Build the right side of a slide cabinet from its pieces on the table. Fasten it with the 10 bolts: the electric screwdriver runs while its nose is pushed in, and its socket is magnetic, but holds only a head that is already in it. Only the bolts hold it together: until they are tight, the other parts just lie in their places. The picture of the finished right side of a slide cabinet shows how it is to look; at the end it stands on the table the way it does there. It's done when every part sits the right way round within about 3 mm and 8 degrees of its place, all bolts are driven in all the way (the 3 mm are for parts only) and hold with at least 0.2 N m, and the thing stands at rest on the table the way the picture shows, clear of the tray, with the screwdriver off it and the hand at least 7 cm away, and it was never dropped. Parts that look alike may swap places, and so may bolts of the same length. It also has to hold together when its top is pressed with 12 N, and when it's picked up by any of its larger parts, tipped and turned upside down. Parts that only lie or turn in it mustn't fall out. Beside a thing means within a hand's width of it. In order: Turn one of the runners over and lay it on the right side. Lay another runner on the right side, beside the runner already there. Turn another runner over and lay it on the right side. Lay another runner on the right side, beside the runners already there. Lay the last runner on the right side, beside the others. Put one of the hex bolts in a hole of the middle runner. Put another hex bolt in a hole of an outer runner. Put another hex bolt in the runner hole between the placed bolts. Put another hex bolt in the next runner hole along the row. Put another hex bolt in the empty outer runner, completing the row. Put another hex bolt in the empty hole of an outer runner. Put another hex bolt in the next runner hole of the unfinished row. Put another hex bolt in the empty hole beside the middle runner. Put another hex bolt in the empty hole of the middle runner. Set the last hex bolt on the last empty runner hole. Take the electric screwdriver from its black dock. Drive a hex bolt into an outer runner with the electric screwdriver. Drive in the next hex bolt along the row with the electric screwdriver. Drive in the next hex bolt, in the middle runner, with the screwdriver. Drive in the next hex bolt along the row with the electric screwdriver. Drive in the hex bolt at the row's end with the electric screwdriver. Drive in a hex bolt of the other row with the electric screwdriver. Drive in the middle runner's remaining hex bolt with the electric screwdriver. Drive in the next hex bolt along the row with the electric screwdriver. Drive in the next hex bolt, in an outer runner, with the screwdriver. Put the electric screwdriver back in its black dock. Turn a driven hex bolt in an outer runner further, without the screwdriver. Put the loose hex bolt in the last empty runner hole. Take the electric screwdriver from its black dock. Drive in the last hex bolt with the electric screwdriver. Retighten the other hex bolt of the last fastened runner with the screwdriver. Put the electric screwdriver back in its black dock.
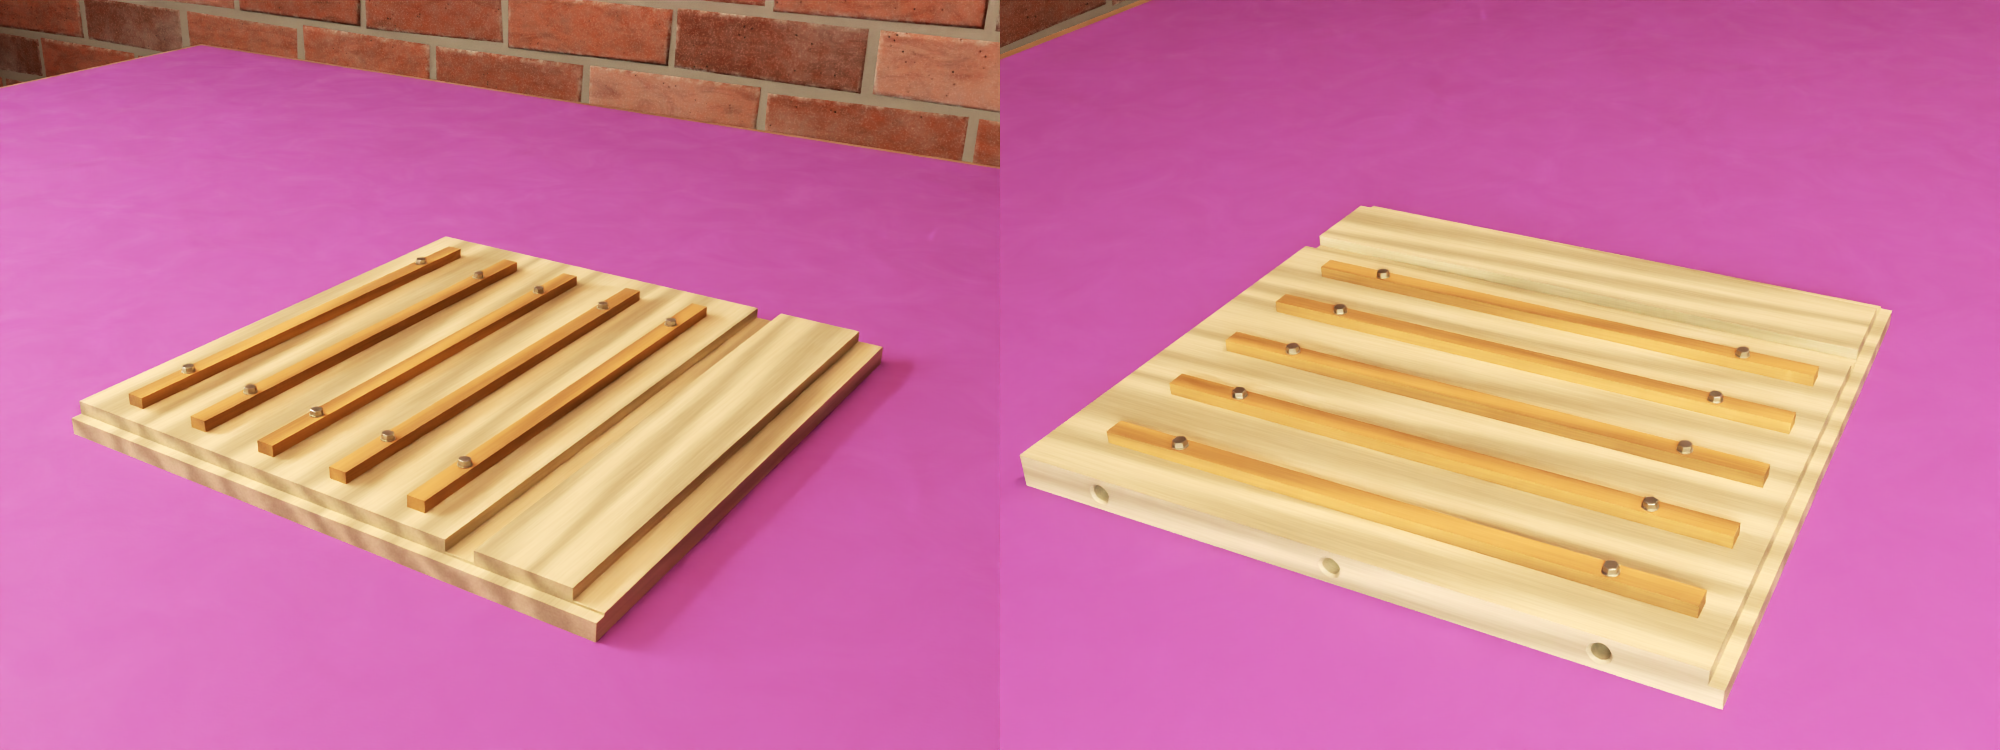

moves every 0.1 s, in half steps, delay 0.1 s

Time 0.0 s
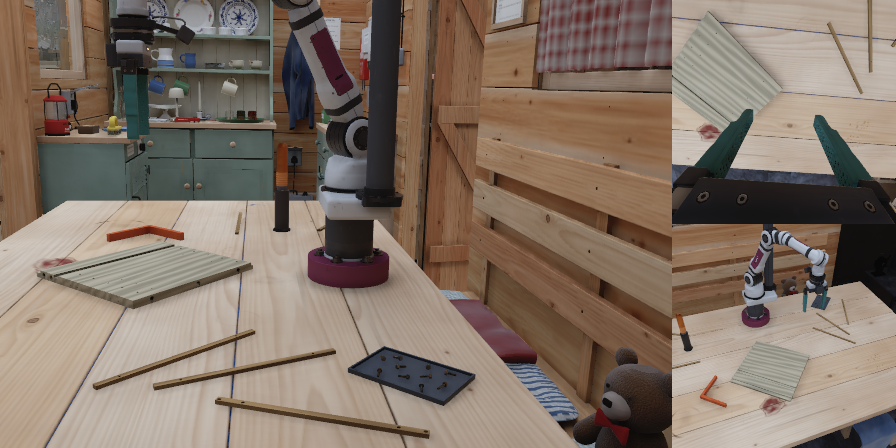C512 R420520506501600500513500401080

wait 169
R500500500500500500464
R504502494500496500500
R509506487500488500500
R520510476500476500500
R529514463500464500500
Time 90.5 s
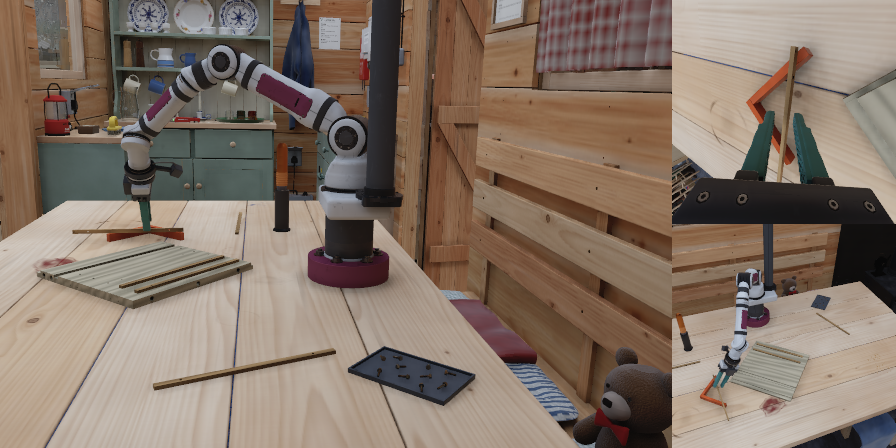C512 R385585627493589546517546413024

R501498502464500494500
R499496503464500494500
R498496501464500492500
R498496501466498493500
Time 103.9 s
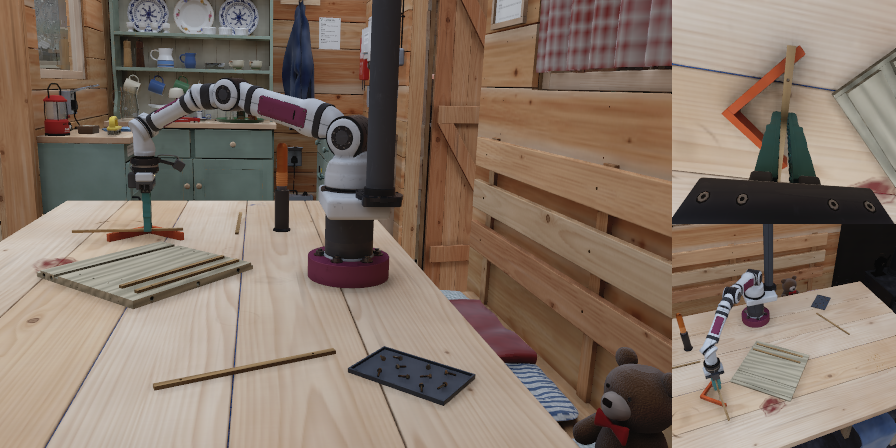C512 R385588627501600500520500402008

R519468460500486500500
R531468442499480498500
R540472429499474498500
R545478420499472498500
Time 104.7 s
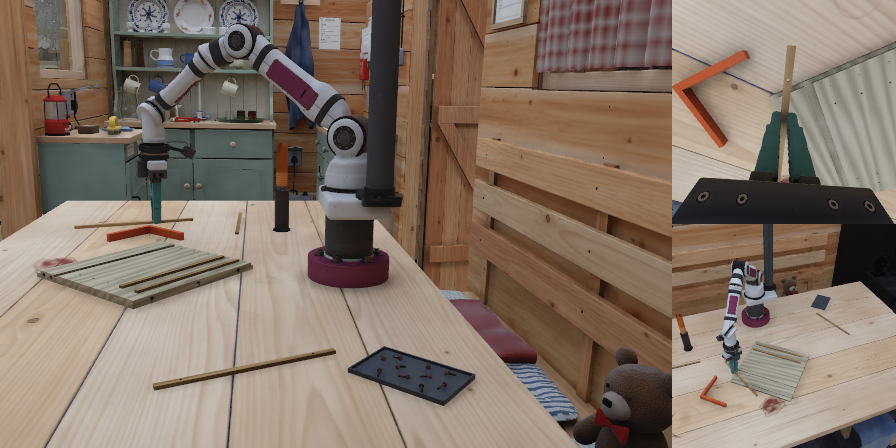C512 R398578603500600501548501412008

R548502412499470498500
R546508413497470497500
R546512413497470497500
R545516416497470499500
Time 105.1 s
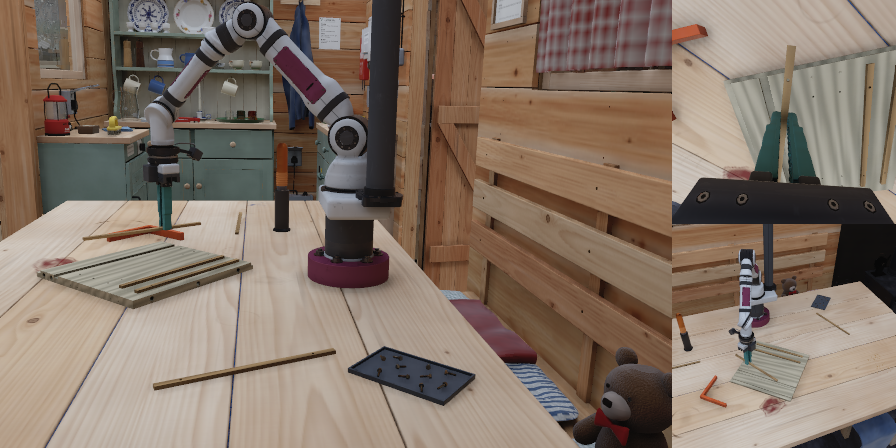C512 R407578585500600502566501425008

R541522422499472498500
R539528432499474498500
R529528447497482499500
R519526465497488499500
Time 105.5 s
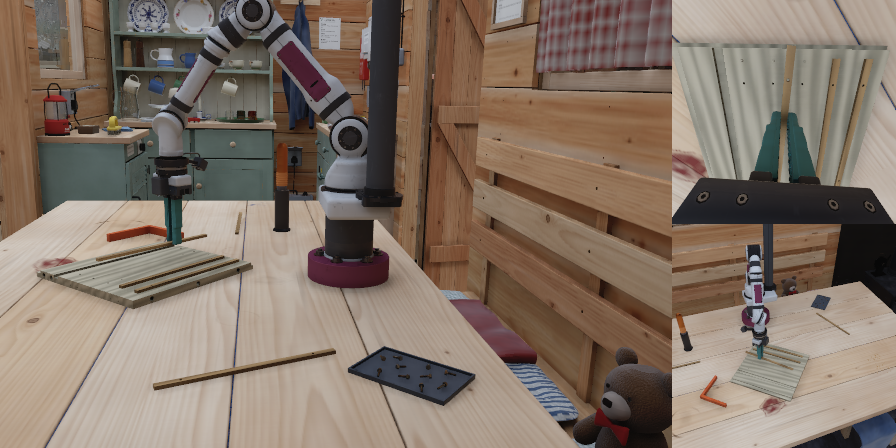C512 R416582569500600502580501440008

R510522482
R504514494
R501508497
hold
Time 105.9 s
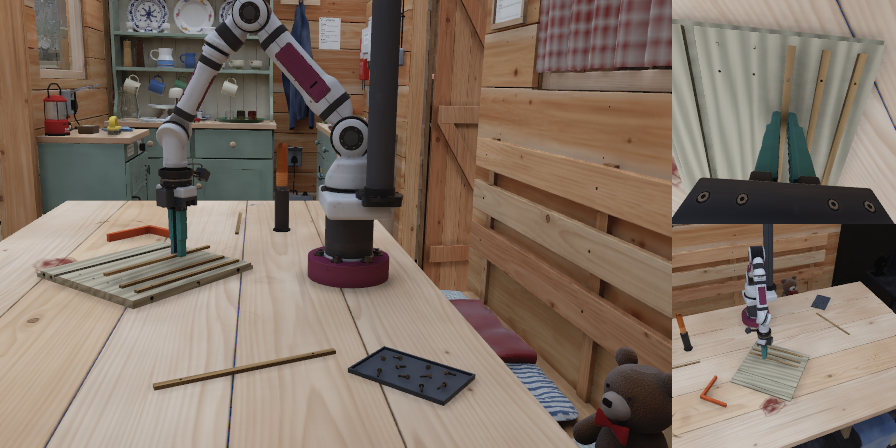C512 R419587565501600501583500444008

hold
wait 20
R500502500
R500504500
R500508500
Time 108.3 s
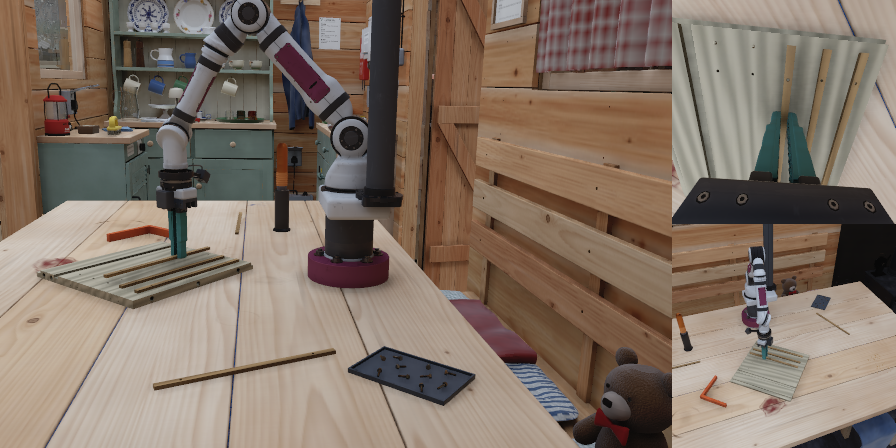C512 R419588565500600501583500444008

R498510501
R498512501
R500510500
R500508500
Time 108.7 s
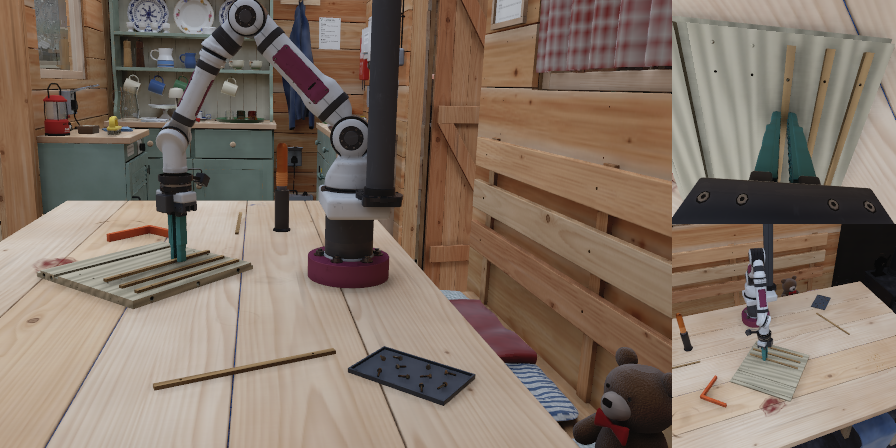C512 R419590565501600501583500444008

R500504500500500500514
R500502500500500500511
hold
hold
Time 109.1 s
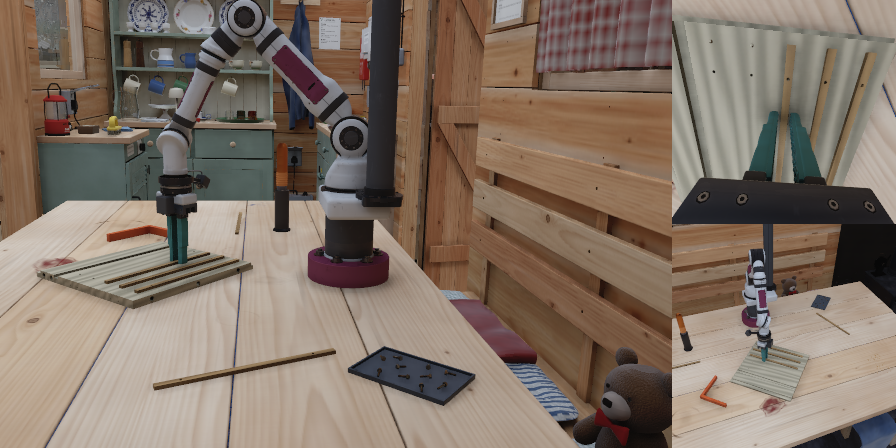C512 R419590565500600500583500444019

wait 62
R501494502
R502486505500504500525
R504478518500512500500
R505474535500522500500
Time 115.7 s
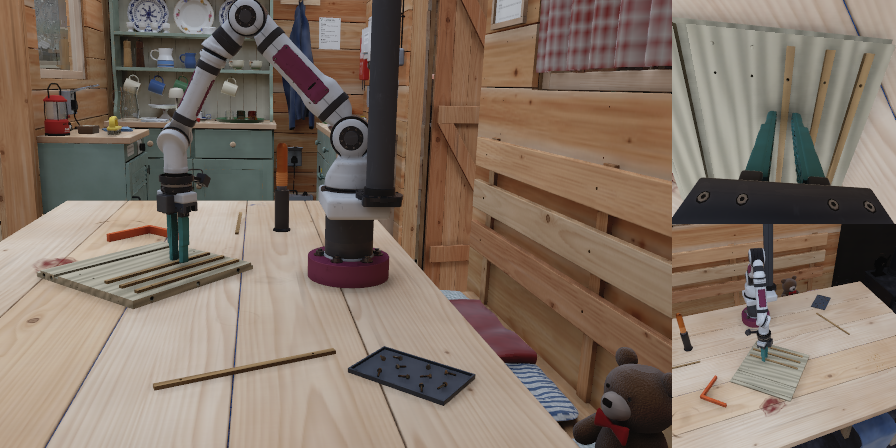C512 R419589565500600500582500443019

R507472554500536500500
R509472568502546499500
R511474581502554499500
R511476587502558499500
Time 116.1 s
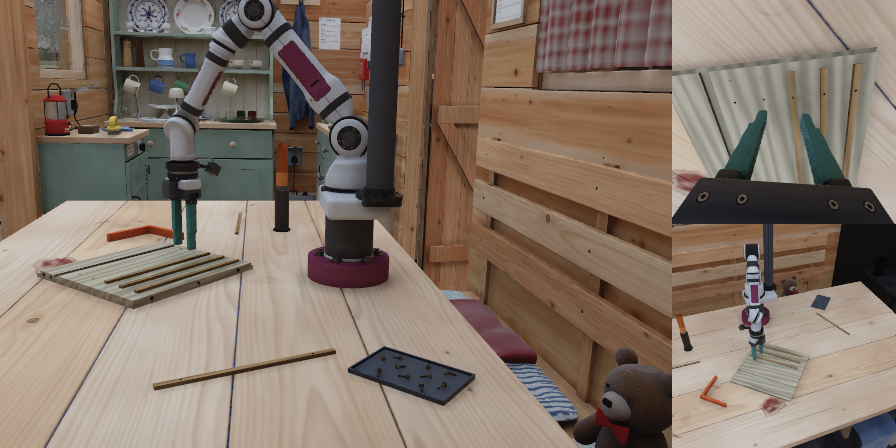C512 R420583575500600500567500426044

R512478589502560499500
R514480588502560499500
R516480587501560497500
R516480587502560499500
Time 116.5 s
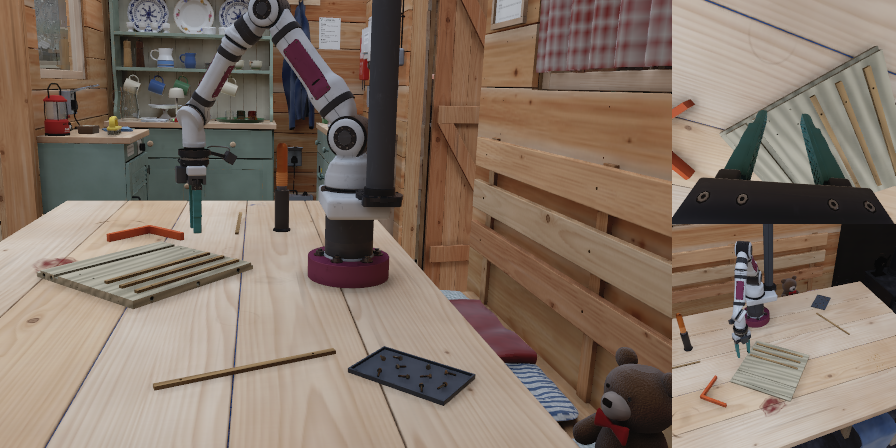C512 R423579593500600500530500405044

R516484589502560499500
R515486590502560499500
R513488591502560499500
R514490588502560499500
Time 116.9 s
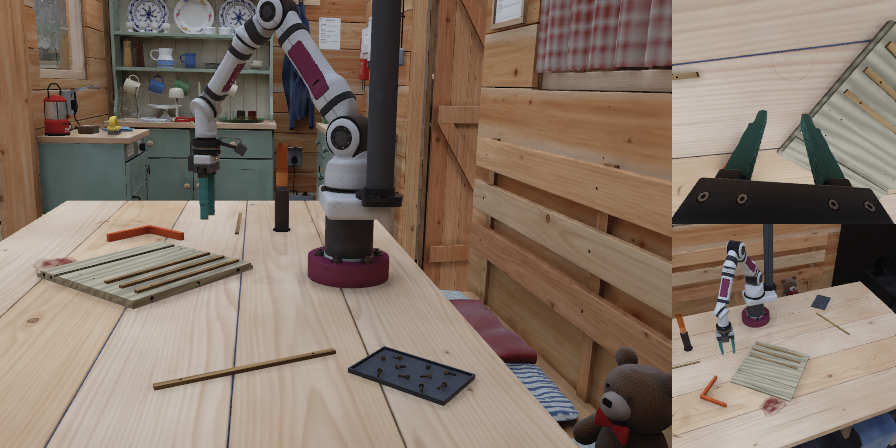C512 R426575613500600499483499402044

R516492589502560499500
R516494589504560498500
R513496591504560498500
R511500592502560499500
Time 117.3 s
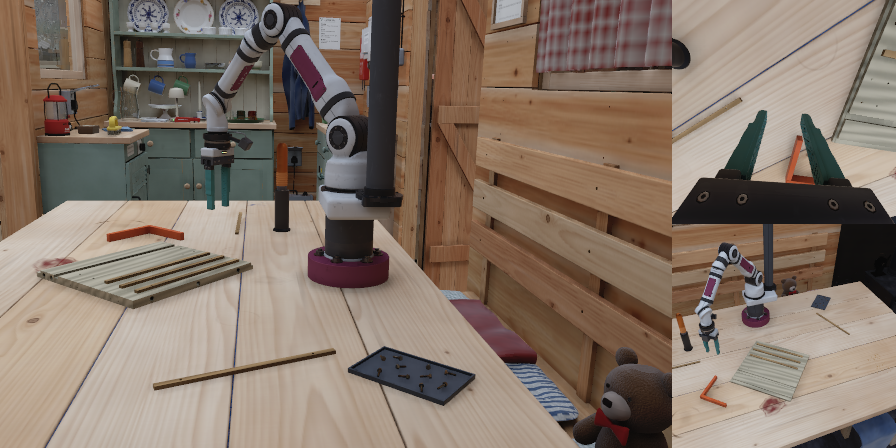C512 R429573629501600499448499415044

R510502590502560499500
R510504590502560499500
R512504589502560499500
R514504588503558501500
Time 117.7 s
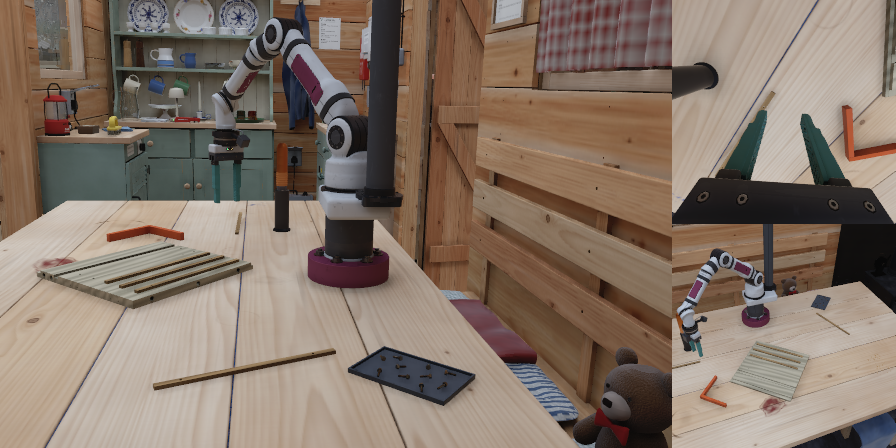C512 R432573649501600498414500449044

R514504579503552501500
R512504565502544499500
R507504545502532499500
R504504529503520501500
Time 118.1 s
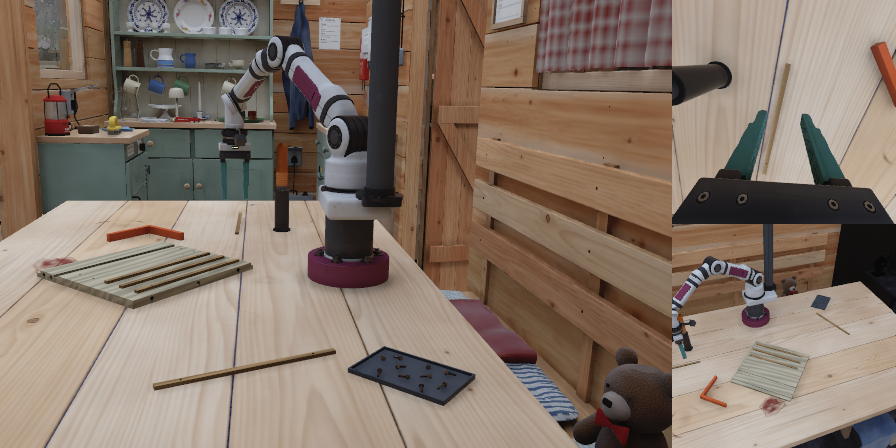C512 R434574663501600498402500479044

hold
R500500504
hold
hold
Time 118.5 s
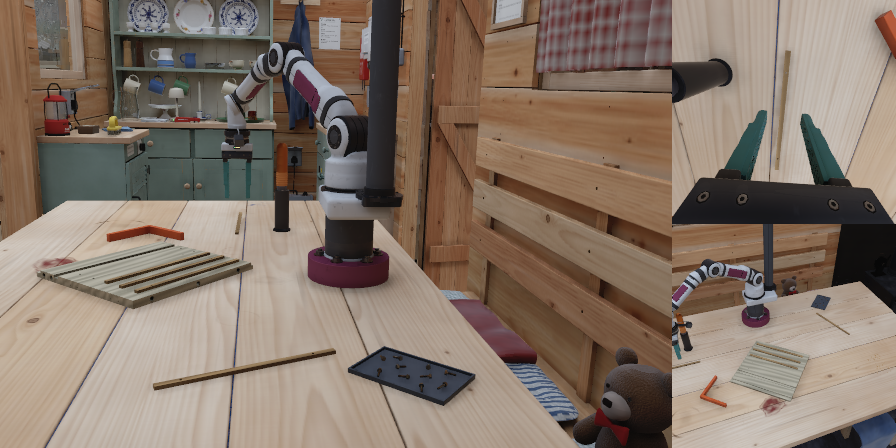C512 R434574666500600499401500488044

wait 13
R500506500500500500476
R501518502
R501534502
R502550499
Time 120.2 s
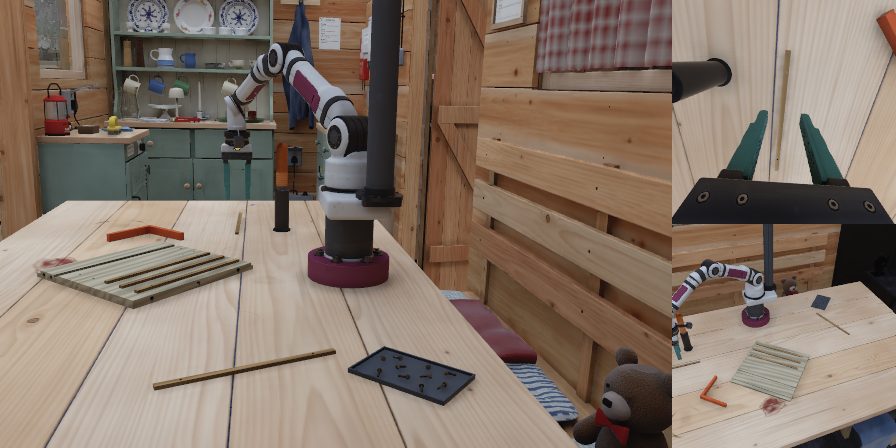C512 R434576667500600499401500487034

R501562497
R502566499
R500558500
R500542500
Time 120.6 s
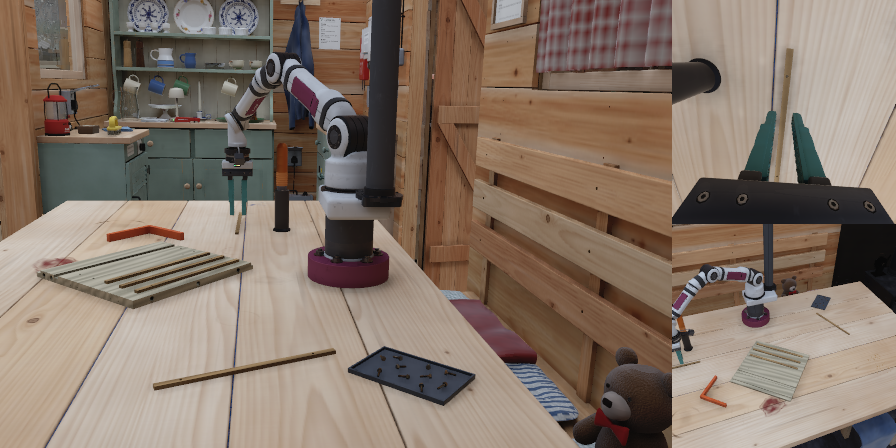C512 R435588666500600499401500487020

R499528498
R500516500
R498506501
R498502501
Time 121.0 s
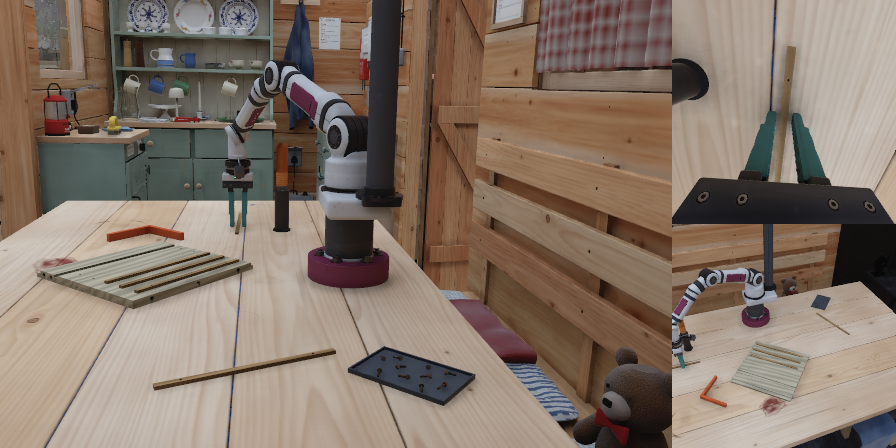C512 R435594666500600499401500487020

hold
hold
R500500500500500500480
hold
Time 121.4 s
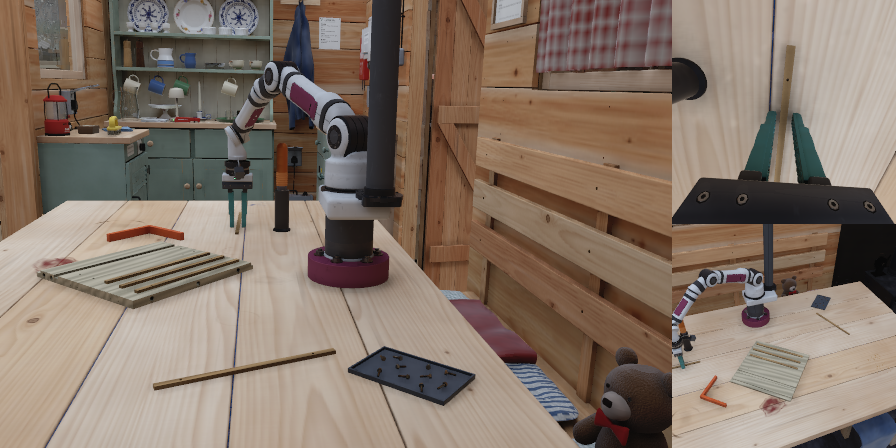C512 R435595666500600499401500487020

hold
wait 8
R500498500
R500494500
R499486498500498500500
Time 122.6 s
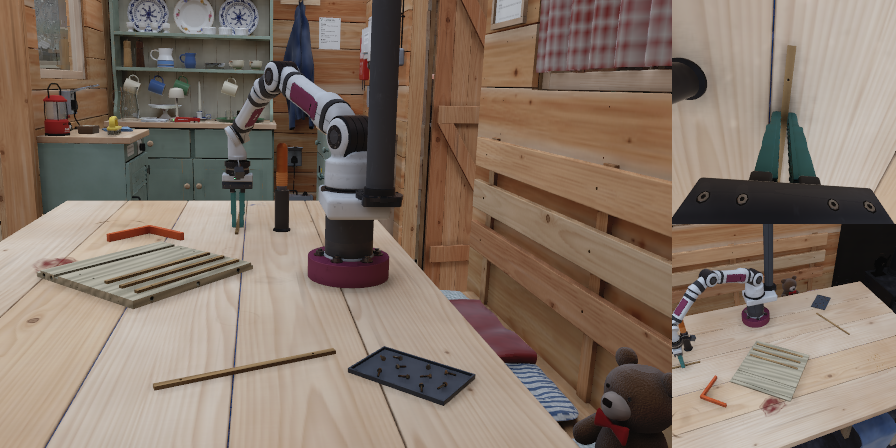C512 R435594666500600499401500487008

R497476488500492500500
R493470475499482498500
R488468455499468498500
R484470437500456500500
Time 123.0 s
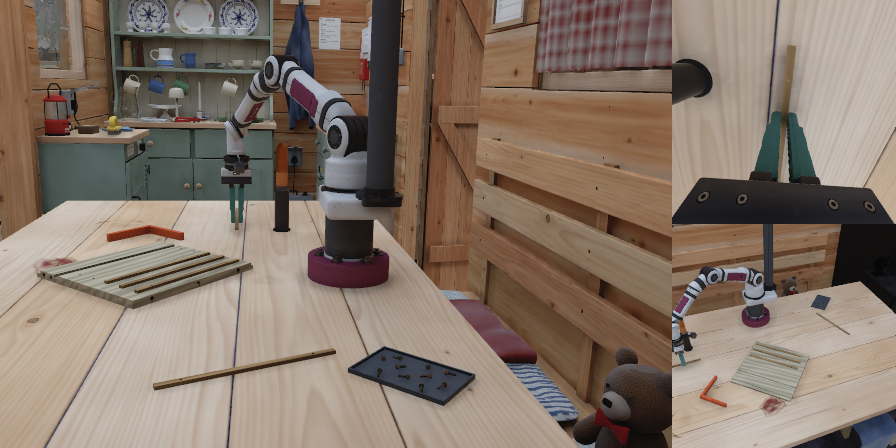C512 R434590664500600499402500481008

R481474425500448500500
R481478419497442499500
R479482415497440499500
R477484416497440499500
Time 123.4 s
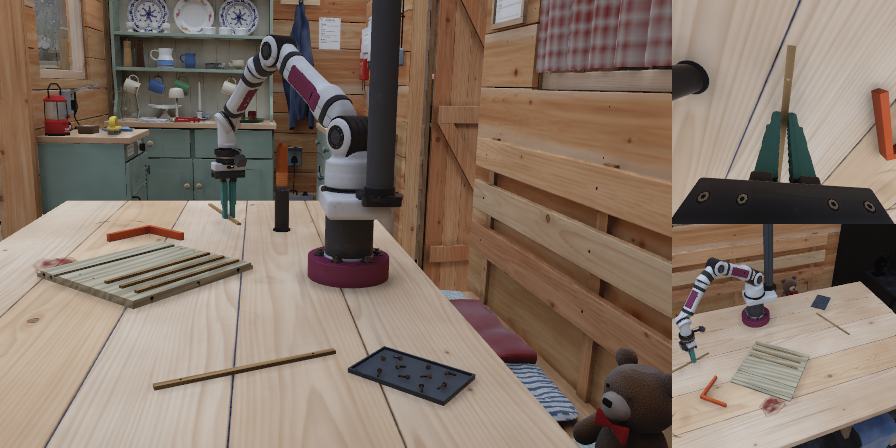C512 R430584648500600500418500443008

R477486416497440499500
R478486418497438499500
R480488417499438498500
R480490417499440498500
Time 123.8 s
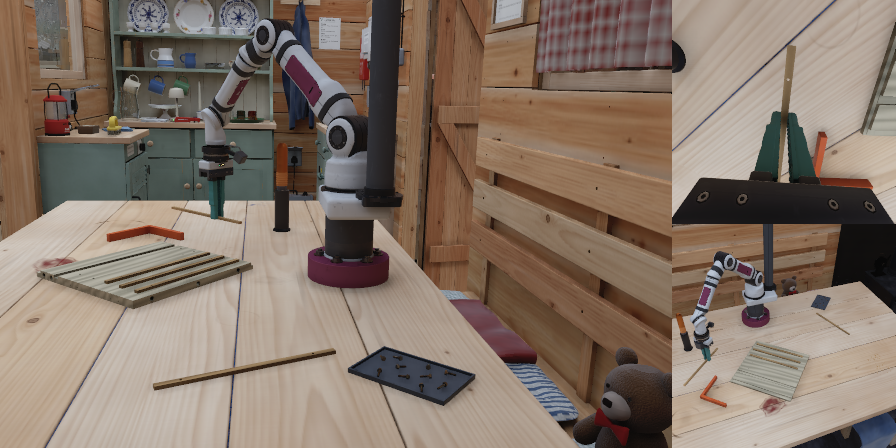C512 R426581633501600500444501417008

R479492415498440501500
R480492417498440501500
R480496417497440499500
R480500417497440499500
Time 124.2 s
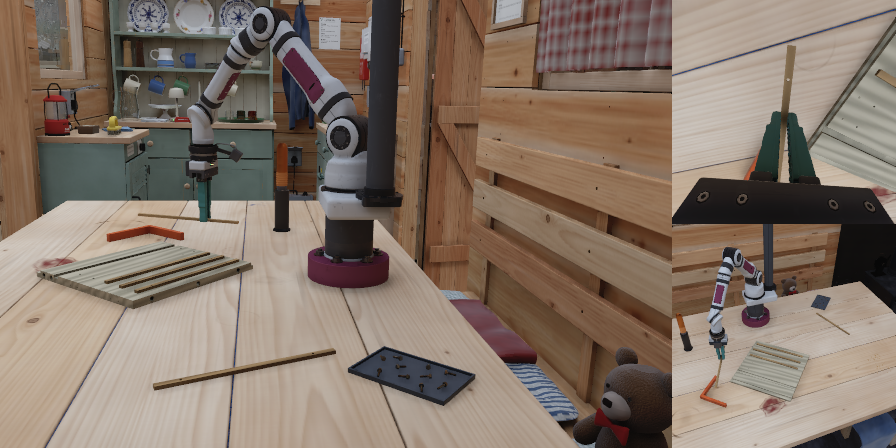C512 R422579616501600501484501401008

R479504415498440501500
R479506415498440501500
R477508416497438499500
R477508416497438499500
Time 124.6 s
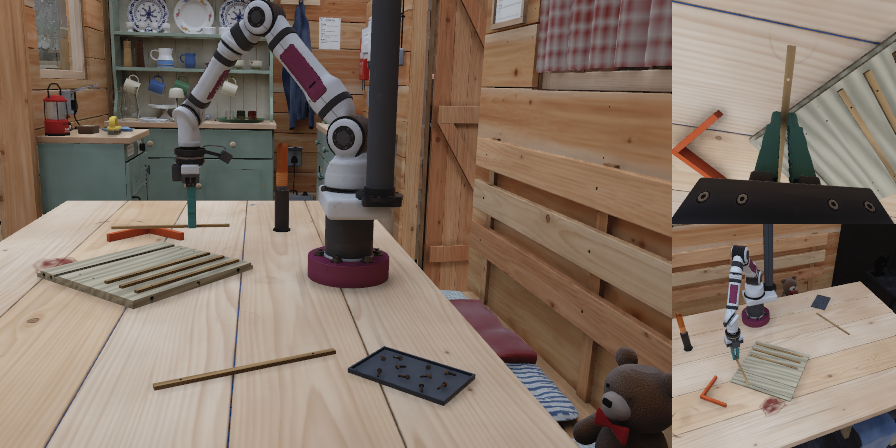C512 R417580597501600502532501405008

R477508416498440501500
R478510418498442501500
R479514424498446501500
R482518436498452501500
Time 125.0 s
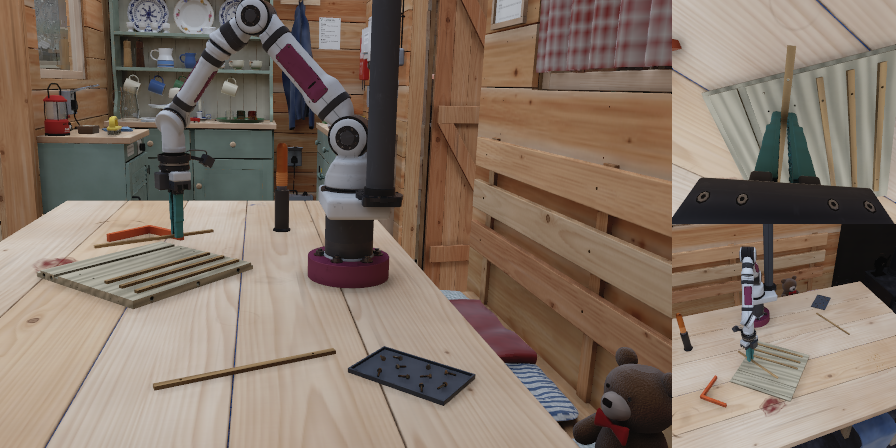C512 R413581582501600502565501424008

R487520453498466501500
R490522469498478501500
R493518485498490501500
R498512495
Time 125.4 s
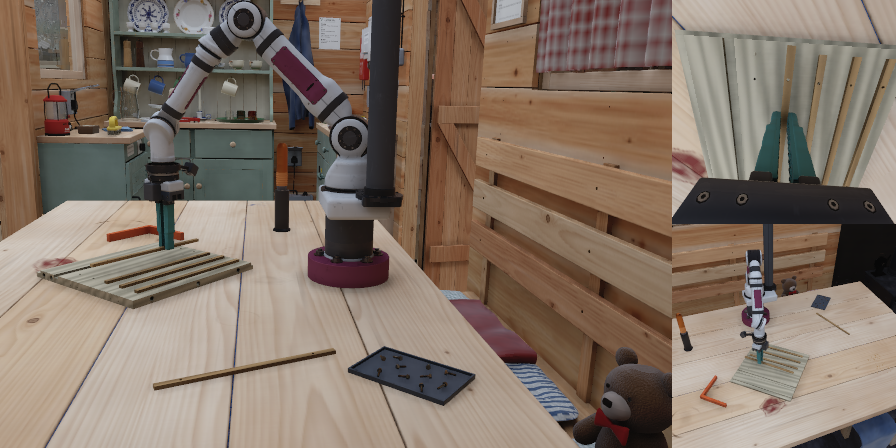C512 R410585572500600501582501443008

R500506500
hold
R500500500
hold
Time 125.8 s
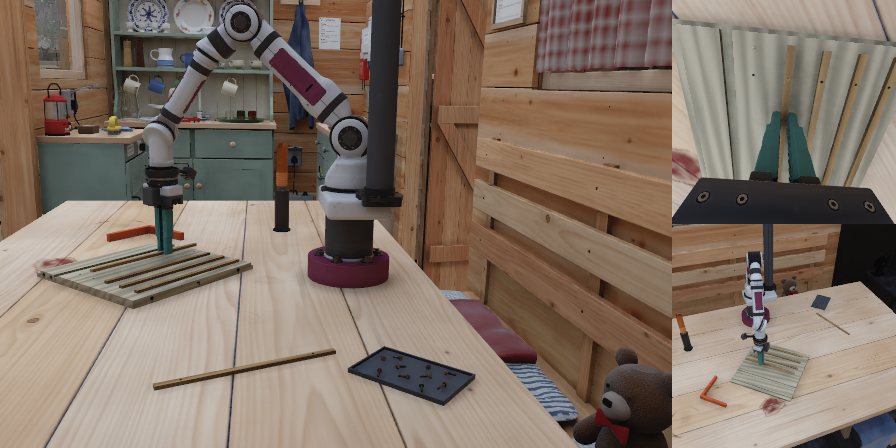C512 R410587571500600501583500444008

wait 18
R500502500500498500500
R500504500
R498508501
R498510501
R500512500
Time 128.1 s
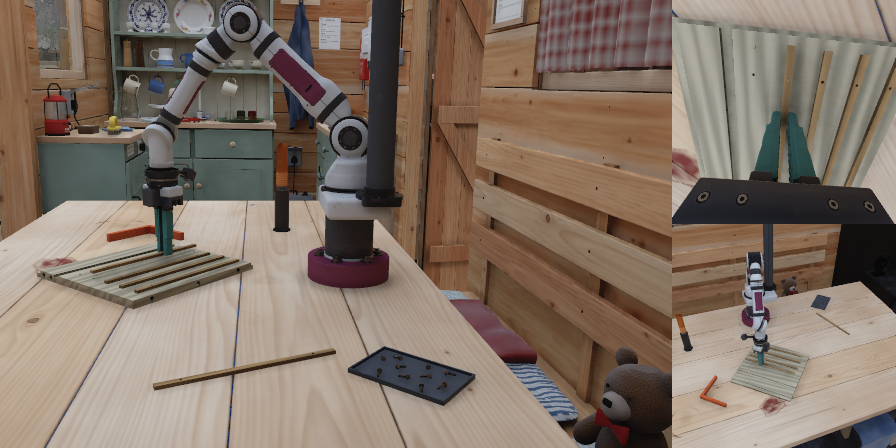C512 R410588571500600501583500445008

R500512500
R500508500
R500504500499500498515
R500502500499500498511
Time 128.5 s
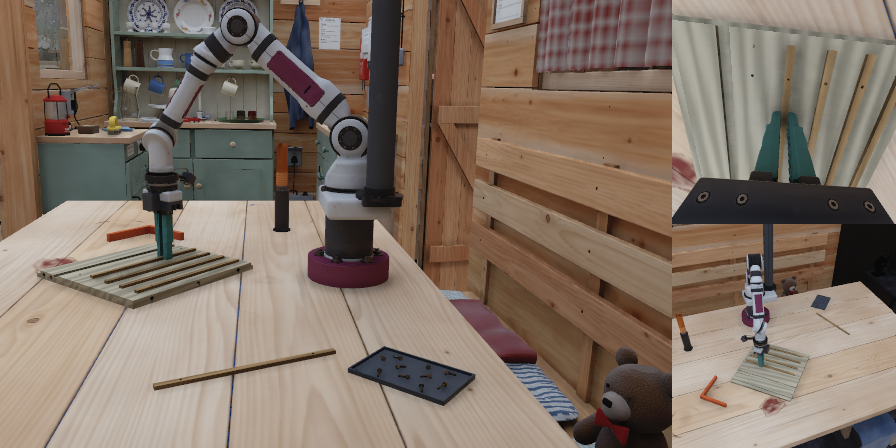C512 R410590571500600501583500445008

R500500500500500500500
hold
R500500500
hold
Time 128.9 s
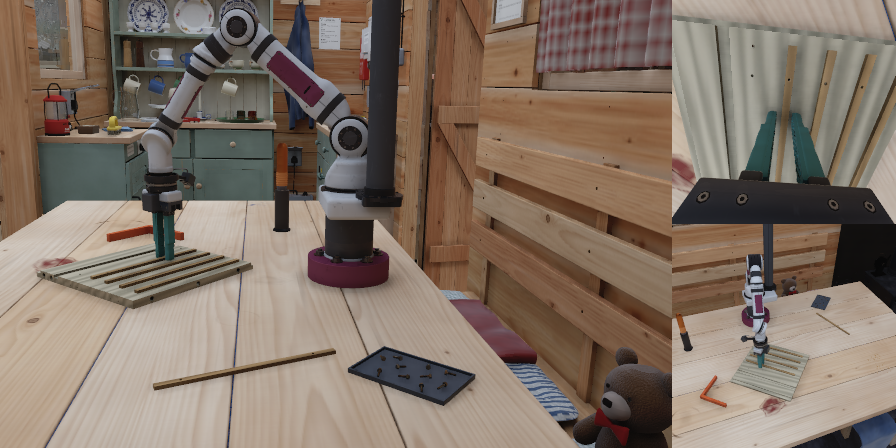C512 R410590571501600501583500445019

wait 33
R500498500
R499492498
R502484490500494500525
R504478476500486500500
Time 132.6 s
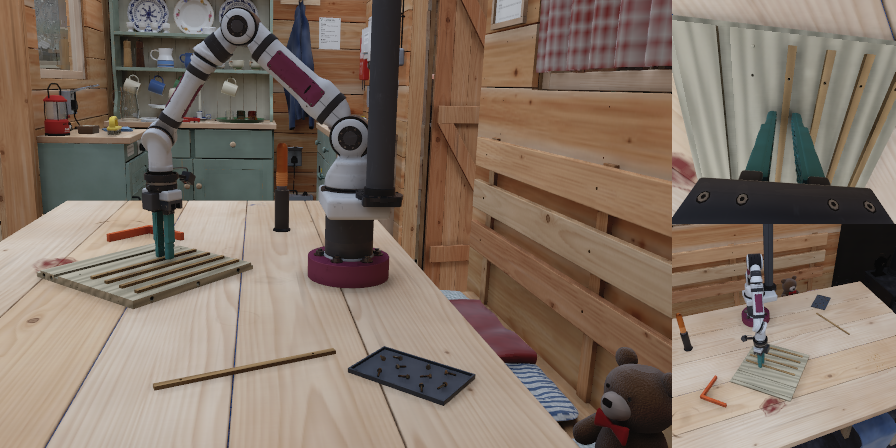C512 R410589571501600501583500445019

R508474459500474500500
R514472439500462500500
R520474423500454500500
R524478412499448498500
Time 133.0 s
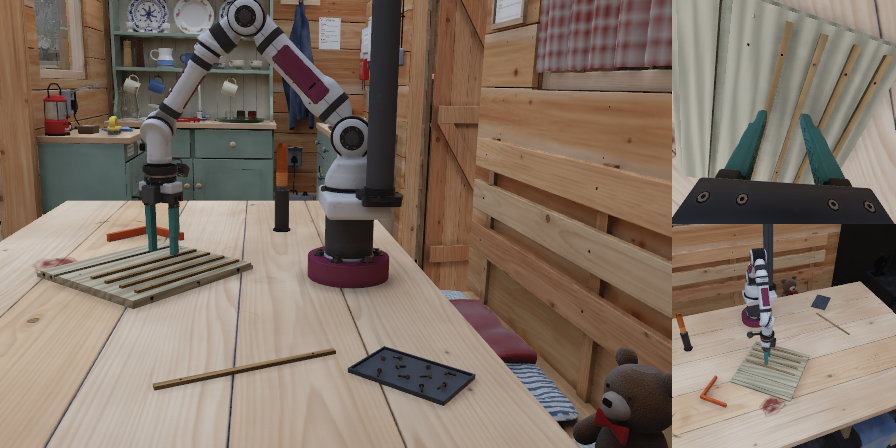C512 R412584561500600502593501464044

R526480407497444499500
R527482404497444499500
R528482402497444499500
R528484402497444499500
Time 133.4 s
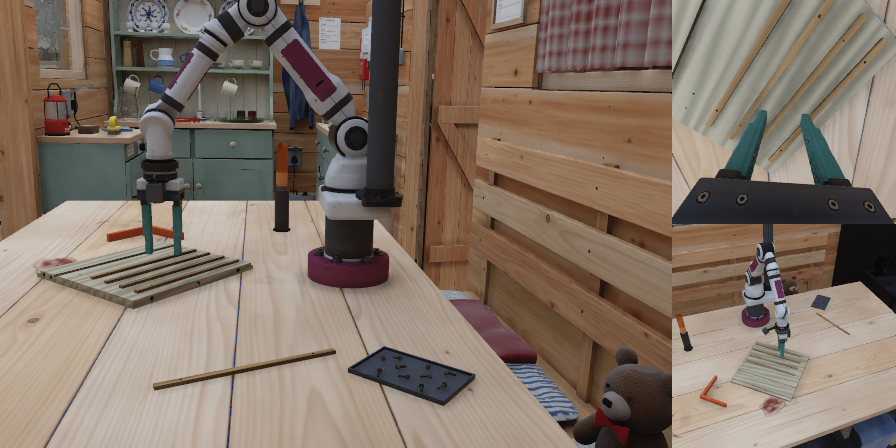C512 R417580542500600502600500502044

R529486403497444499500
R531486404497444499500
R531488404497444499500
R534490405497444499500
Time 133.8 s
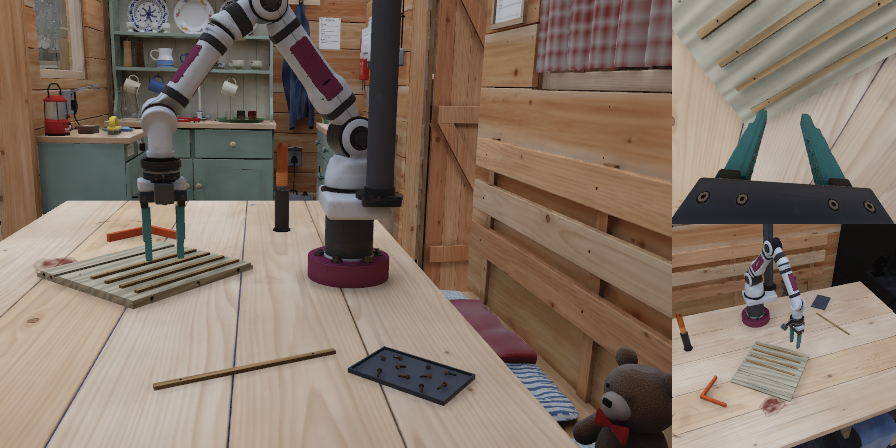C512 R423576522499600502591500542044

R536490406497446499500
R539488407497446499500
R542490408497444499500
R543492406497444499500
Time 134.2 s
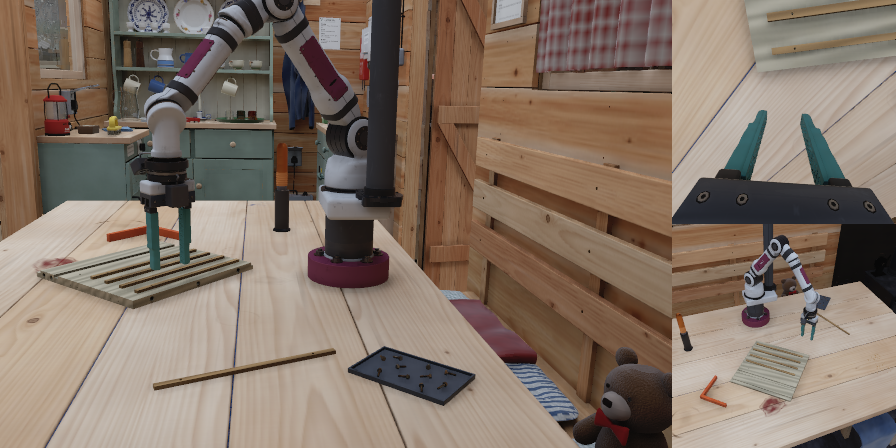C512 R432574500498600501564500577044

R541494407498444496500
R541496407498446496500
R541498407497446499500
R543500406497446499500
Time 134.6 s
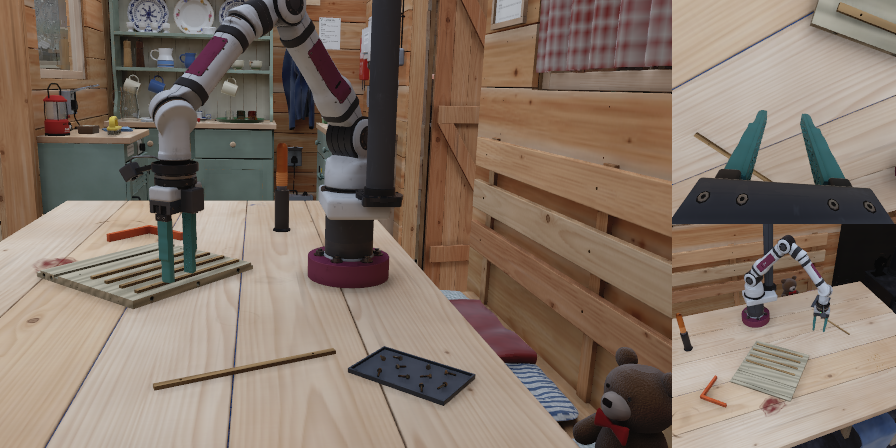C512 R439573483499600501534499594044

R545502407497444499500
R546502409497444499500
R547504410497444499500
R552504411497444497500
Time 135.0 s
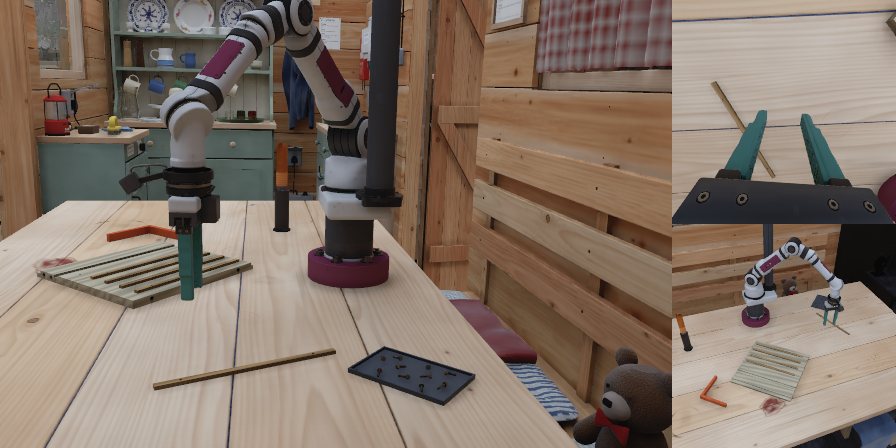C512 R449573464499600501495499600044

R549506419497448497500
R542508428497454499500
R533506443497464499500
R525504458497474499500
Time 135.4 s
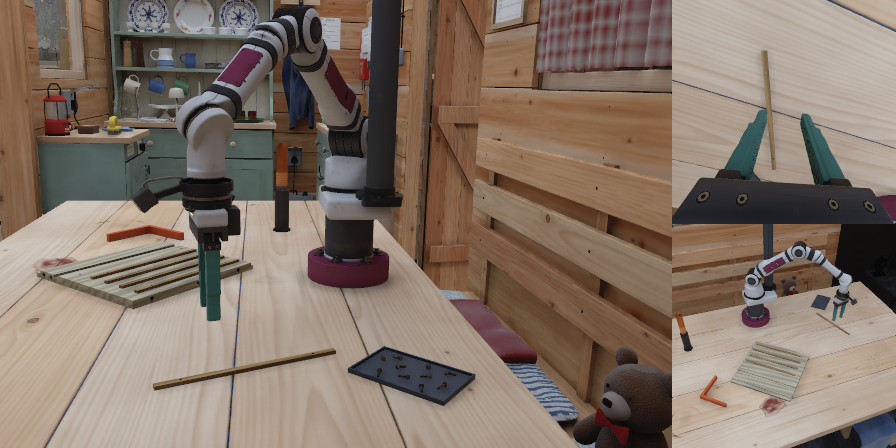C512 R459574449499600501461499592044

R513502476497486499500
hold
R501500497
R500500500498500501500
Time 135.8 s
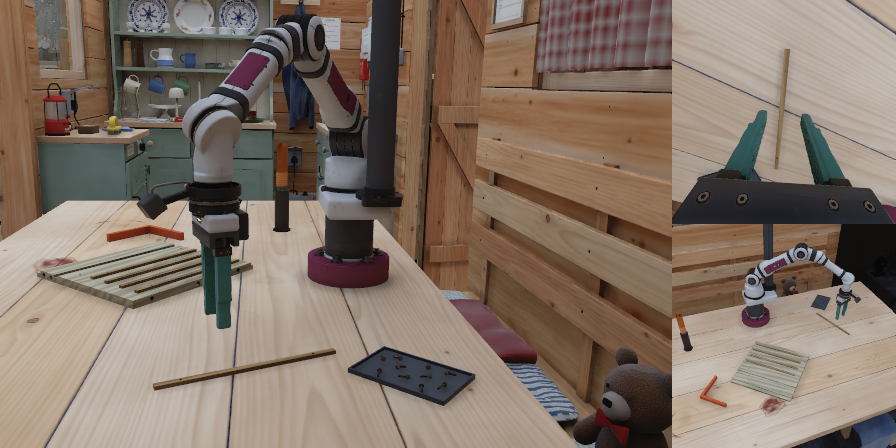C512 R461575444500600500453500588044

hold
hold
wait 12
R500502500500500500476
R499510498
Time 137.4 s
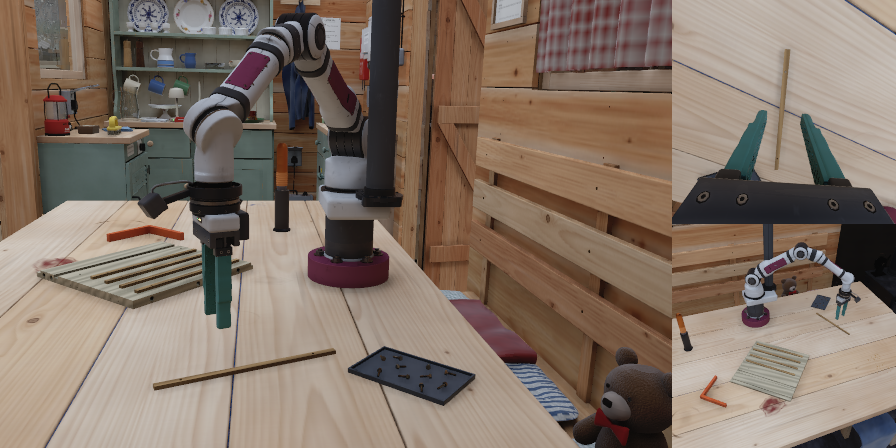C512 R461575444499600499453500588044

R499520498
R499538498
R499556498
R499564498
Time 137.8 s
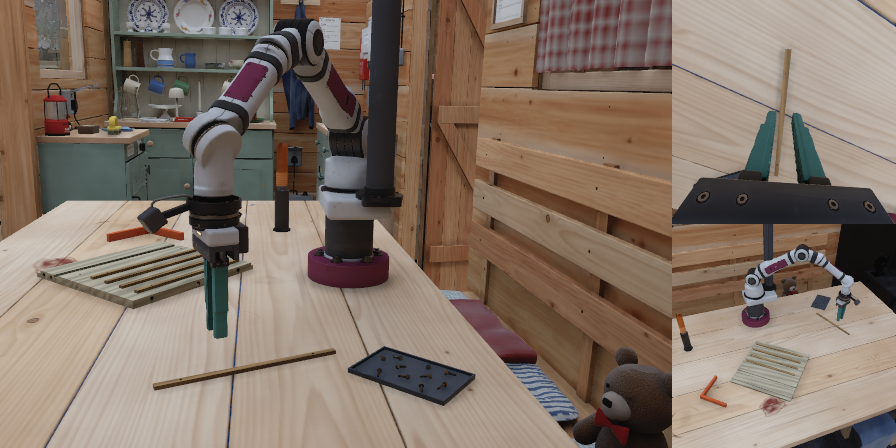C512 R461581444500600499453500588020

R499562498
R500550500
R500534500
R498520501
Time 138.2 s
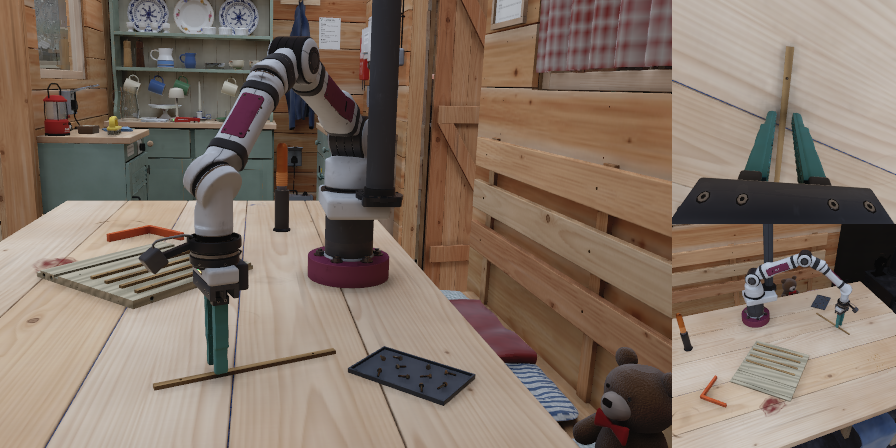C512 R461592444500600500453500588020

R500512500
hold
hold
hold
R500500500500500500480
